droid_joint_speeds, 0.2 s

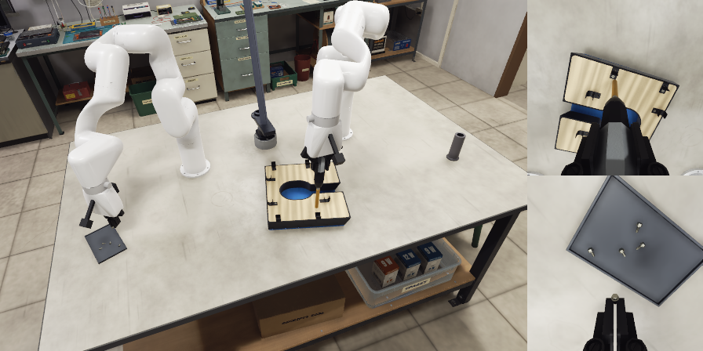R joints -112 8 62 140 -12 37 -4, 325 -639 76, -1 1 -100, -59 -81 0, 3. L joints 13 17 24 92 -5 72 39, 515 11 255, -2 -3 -100, 1 -100 3, 29. Camera 1276 -384 923, -74 21 -64, 32 95 -6

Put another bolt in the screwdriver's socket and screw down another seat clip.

[0.13, -1.21, 0.26, 0.33, 1.77, 0.14, -2.06, 0.97, -0.08, -0.09, 0.06, -0.08, 0.42, 0.11, 0.05, 0.99]
